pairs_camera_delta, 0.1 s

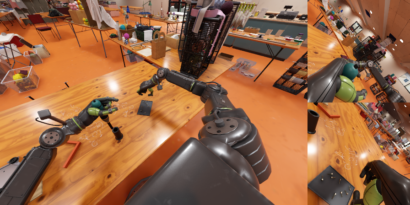R -61 -49 751, -8 63 77, -100 -8 -3, 22, tips 17 21 107, 17 72 108, 6 44 74, -10 40 66, -22 39 60. L -166 9 437, 98 -14 12, 18 72 -67, 20, tips 15 -22 124, 15 -71 126, 6 -44 74, -10 -36 71, -22 -33 68. Base. Head -40 46. Camera 617, 0 -69 -73

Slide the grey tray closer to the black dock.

R: position x=+5 y=-15 z=+40 rotation rx=+1.9 ry=+4.2 rz=+0.8 grip=-1 thumb thumb_x=+0 thumb_y=+0 thumb_z=+0 middle middle_x=+0 middle_y=+0 middle_z=-1 little little_x=+0 little_y=+0 little_z=-1 | L: position x=+0 y=-9 z=-9 rotation rx=-0.1 ry=-0.4 rz=+0.4 grip=-1 thumb thumb_x=+0 thumb_y=-1 thumb_z=+0 index index_x=+0 index_y=+0 index_z=+0 middle middle_x=+0 middle_y=-1 middle_z=-2 ring ring_x=-1 ring_y=-8 ring_z=-10 little little_x=+0 little_y=-7 little_z=-19 | base forward=+0 left=+0 turn_left=+0.0 | head pan=+0.1 tilt=+0.0
